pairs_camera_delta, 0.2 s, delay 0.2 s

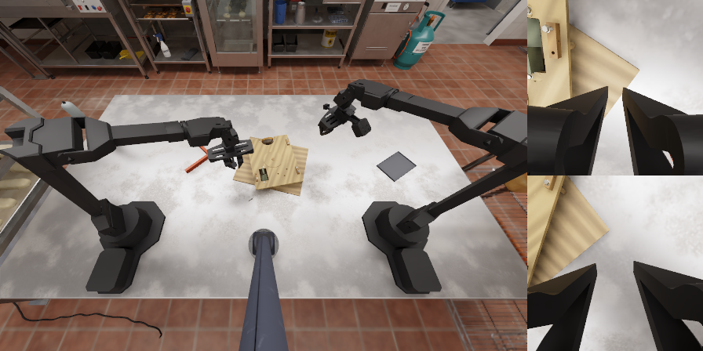R 242 -171 689, -11 38 92, 77 -55 32, 30. L -104 -36 665, 6 48 88, -97 24 -7, 12. Head 0 60. Camera 1412, 0 -50 -87

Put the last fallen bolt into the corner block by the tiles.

R: position x=+0 y=+0 z=+0 grip=-1 | L: position x=+13 y=+23 z=-5 rotation rx=+0.2 ry=+7.0 rz=+14.2
